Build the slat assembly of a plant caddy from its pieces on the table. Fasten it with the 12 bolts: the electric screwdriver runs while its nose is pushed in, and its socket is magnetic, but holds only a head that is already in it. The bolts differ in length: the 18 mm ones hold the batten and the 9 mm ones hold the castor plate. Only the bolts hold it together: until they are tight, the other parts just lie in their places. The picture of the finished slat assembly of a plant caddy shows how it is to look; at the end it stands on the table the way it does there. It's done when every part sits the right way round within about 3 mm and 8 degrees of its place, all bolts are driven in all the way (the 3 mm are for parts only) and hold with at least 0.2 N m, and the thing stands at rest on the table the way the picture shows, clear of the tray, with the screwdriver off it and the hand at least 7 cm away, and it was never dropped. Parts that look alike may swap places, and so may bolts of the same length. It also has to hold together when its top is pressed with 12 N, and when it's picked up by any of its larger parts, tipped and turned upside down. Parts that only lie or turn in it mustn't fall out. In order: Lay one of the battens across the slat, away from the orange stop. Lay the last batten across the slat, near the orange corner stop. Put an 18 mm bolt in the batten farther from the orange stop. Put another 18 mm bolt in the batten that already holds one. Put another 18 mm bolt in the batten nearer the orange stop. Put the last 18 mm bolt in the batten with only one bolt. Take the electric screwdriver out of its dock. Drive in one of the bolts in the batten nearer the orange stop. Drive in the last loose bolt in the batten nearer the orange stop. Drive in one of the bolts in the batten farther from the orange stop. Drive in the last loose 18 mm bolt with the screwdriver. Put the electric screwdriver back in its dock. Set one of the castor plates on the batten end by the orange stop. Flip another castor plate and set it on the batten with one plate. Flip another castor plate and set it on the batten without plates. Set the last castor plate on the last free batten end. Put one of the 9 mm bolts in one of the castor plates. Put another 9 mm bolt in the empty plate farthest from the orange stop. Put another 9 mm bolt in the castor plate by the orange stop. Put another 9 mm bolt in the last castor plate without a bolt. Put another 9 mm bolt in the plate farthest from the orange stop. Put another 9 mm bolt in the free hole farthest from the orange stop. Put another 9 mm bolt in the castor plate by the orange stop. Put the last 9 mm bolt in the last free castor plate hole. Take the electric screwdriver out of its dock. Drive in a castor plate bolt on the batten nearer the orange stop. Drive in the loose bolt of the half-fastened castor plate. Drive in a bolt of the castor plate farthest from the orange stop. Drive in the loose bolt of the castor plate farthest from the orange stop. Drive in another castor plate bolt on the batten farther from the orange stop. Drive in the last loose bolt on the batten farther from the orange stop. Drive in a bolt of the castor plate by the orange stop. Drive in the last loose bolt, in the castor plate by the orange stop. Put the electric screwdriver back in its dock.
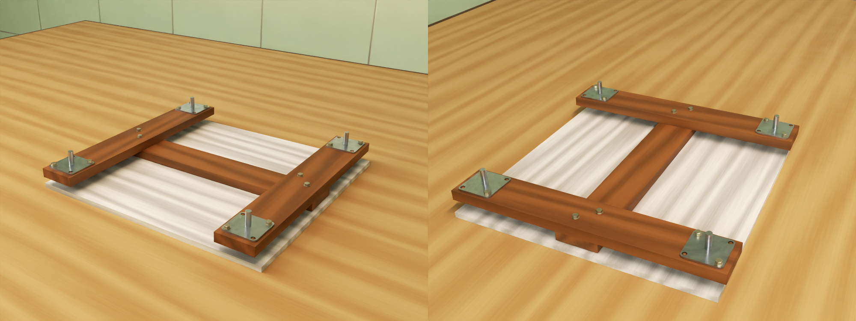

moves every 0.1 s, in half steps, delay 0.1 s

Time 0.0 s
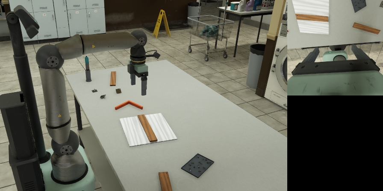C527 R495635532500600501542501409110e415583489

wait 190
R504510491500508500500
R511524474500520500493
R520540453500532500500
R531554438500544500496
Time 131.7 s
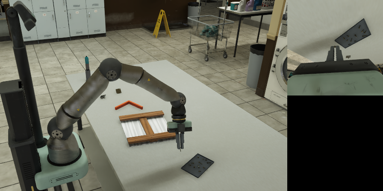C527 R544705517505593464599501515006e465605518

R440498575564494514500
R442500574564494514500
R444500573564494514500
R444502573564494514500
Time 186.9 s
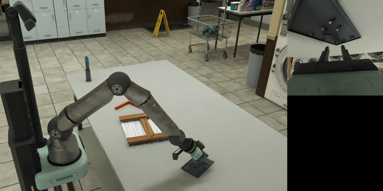C527 R582721513573567514481500598038e476616507

hold
hold
R501502502
R499504503
R497508504502498499500
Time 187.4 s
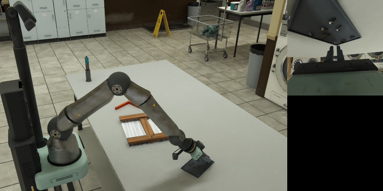C527 R582721514573567514481500598011e476617507

R499508503
R501508502
R498506501
R498506501
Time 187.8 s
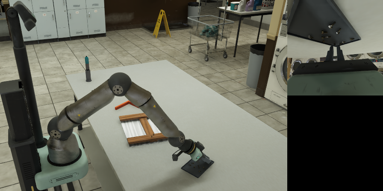C527 R581722514573566515480500598011e477617507

R500506500
R502506499
R502504499
hold
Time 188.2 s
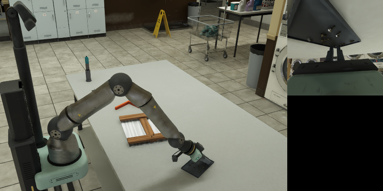C527 R581724514573566516480499598011e478618508

R500502500
hold
R500502500
R500502500
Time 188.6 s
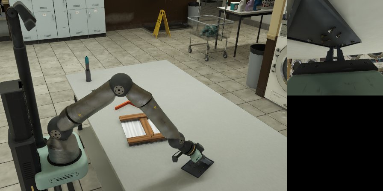C527 R581724514573566515480500598011e478618508

R500502500
R500502500
R500504500
R500500500
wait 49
R500500500500500500490
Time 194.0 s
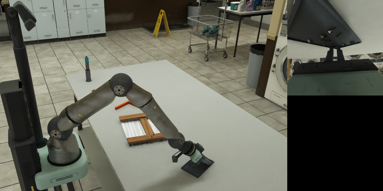C527 R581724514573566515480500598011e478619508

hold
hold
hold
R501496502
R499476503497502504500
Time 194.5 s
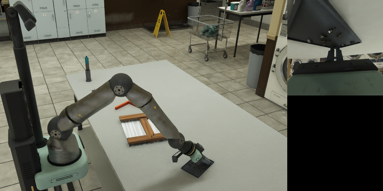C527 R581724514573566515480500598006e478619508

R496454505498506510500
R491446509498512517500
R490444510495516521500
R484442517496516522500e474488451
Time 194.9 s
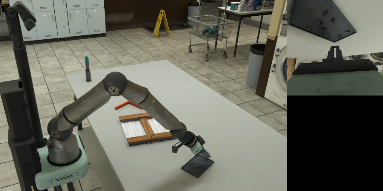C527 R580713516566575508488500599006e471614497

R469452539499520528500
R450470567498524535500
R439486577499524537500
R437496581502524538500
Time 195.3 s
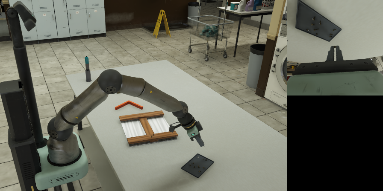C527 R570705528547588497505500600006e469610501

R438496580504524537500
R438496585504524537500
R437498581505524536500
R437502578508524536500
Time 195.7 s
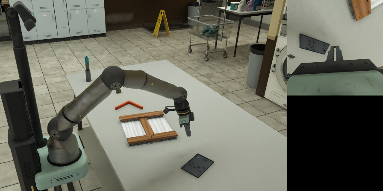C527 R556704546520598494523501597006e471611510

R436502575510524536500
R436502575512526535500
R436500575512526532500
R438502576514524531500
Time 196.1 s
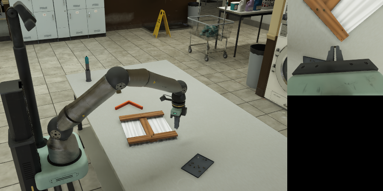C527 R544704561497600500539501592006e474613514

R437502574517524532500
R438502571519524531500
R438504571520524530500
R440504570520524530500
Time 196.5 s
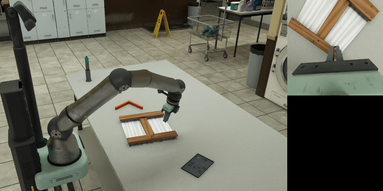C527 R529704578475596516555501583006e477616516

R440502570522524529500
R436502572523524526500
R436500572525524525500
R438500571527524524500
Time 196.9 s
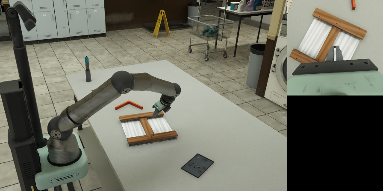C527 R514704596459582540571501570006e479619514

R443504567525524521500
R449508561523522517500
R459516547520518517500
R469526532518514513500
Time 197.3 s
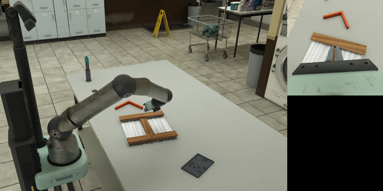C527 R502706609456567559581502558006e481623510

R477536521514512509500
R482538514511510508500
R491534509507508505500
R496524505505504502500
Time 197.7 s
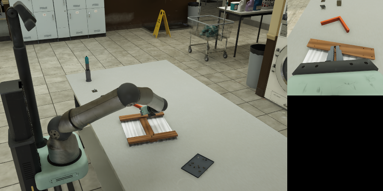C527 R498713612457559568585502553006e485629506

R496512502503502501500
hold
hold
hold
hold
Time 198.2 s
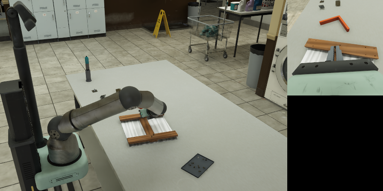C527 R498715613457558569586502551006e487632505

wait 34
R500502500
R497508504502502495500
R497510506500502491500
R497508504499502494500
R499506503
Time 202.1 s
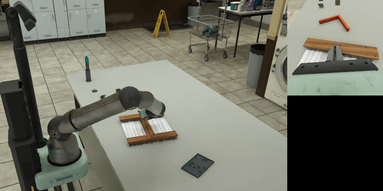C527 R497717614460559570586498551006e487632505

R500504500
hold
R500504500
R500502500
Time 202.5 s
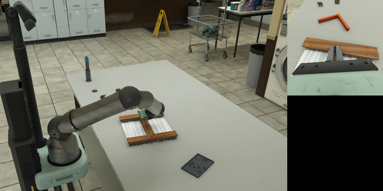C527 R497717614461559570586498550006e487632505

R502502499
hold
R501502497
hold
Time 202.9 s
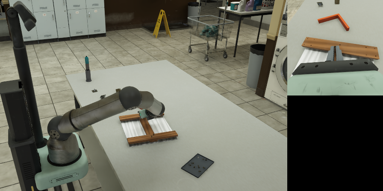C527 R497718614461559570586498550006e487632505

hold
R502500499
hold
R502502499497500499500
R500502500489500492500
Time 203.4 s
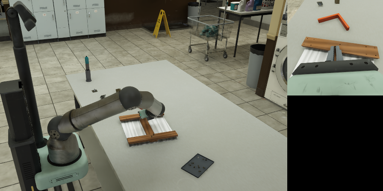C527 R498718613461560570586498550006e487632505

R500502500480500488500
R498502501477500487500
R499502503477500487500
R499502503479500486500
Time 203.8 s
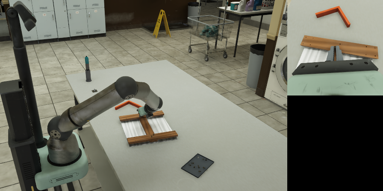C527 R497718614467574559586498551006e481621515

R499502503482500487500
R498502501487500493500
hold
R500502500497500499500
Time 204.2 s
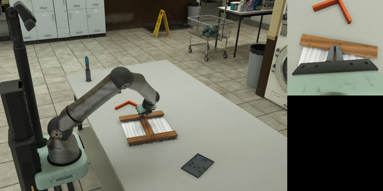C527 R497719614472581551586498551006e477616522

hold
hold
hold
Re521522471
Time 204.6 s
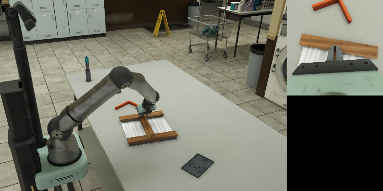C527 R497719614472582551586498551006e476616522

hold
hold
hold
hold
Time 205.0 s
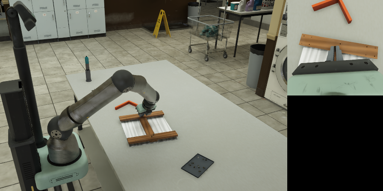C527 R497719614472582551586498551006e479619518

hold
hold
hold
hold
